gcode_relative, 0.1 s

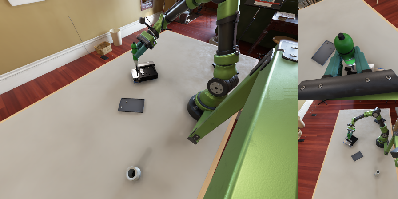R 451 64 207, 24 79 -56, 96 -29 0, 31. Camera 28 444 537, 38 -45 -81, -76 -65 0

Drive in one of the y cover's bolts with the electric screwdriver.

G91 G1 X0.0 Y0.0 Z0.0 A0.0 B0.0 C0.0 S0.0
